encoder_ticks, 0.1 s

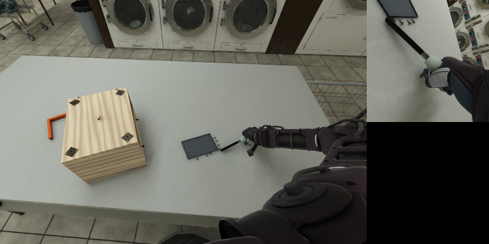R joints 23 73 -73 80 13 -21 62, 371 -497 7, -8 -30 -95, 100 -1 -8, 0, tips 30 53 86, 17 30 60, 5 29 59, -7 25 55, -18 24 54. Torso joints 744. Base. Head -26 51. Camera 118 -37 699, 56 -27 -78, -44 -90 0
2311,2883,1217,2954,2191,1812,2755,0,30,53,86,17,30,60,5,29,59,-7,25,55,-18,24,54,744,0,0,2048,1754,2633

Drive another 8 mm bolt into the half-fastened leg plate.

2319,2882,1212,2950,2202,1814,2745,0,28,56,85,18,39,45,5,37,48,-9,36,46,-18,33,38,744,0,0,2048,1756,2633
